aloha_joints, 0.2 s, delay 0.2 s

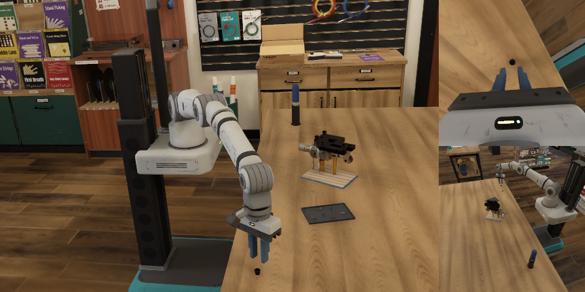R joints 62 72 36 -1 72 -119, 414 -671 56, -1 -2 -100, -84 54 0, 25. Torso joints 455. Base. Camera 529 -1617 758, -19 91 -38, 98 18 -7
[1.080, 1.254, 0.620, -0.018, 1.261, -2.077, 0.23, 0.455, 0.000, 0.000, 0.000]

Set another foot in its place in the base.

[1.095, 1.308, 0.561, -0.002, 1.271, -2.089, 0.23, 0.455, 0.000, 0.000, 0.000]
